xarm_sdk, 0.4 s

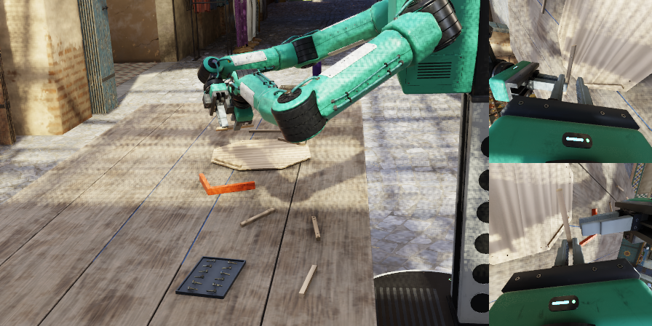R 643 -27 117, -30 64 -71, -30 64 71, 9. L 602 -7 132, 30 -64 -71, -30 64 -71, 24. Base. Camera 268 1773 589, 17 -94 -31, -99 -16 -5
right.set_servo_cartesian([643.3, -26.7, 117.3, 134.9, 0.0, -155.0])
right.set_gripper_position(68)
left.set_servo_cartesian([602.3, -7.2, 132.3, -134.8, -0.1, -155.3])
left.set_gripper_position(188)
base.move(0.0, 0.0, 0.0)

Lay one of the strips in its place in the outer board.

right.set_servo_cartesian([640.4, -20.5, 115.3, 135.0, 0.1, -155.0])
right.set_gripper_position(0)
left.set_servo_cartesian([602.2, -7.2, 132.4, -134.9, -0.1, -155.3])
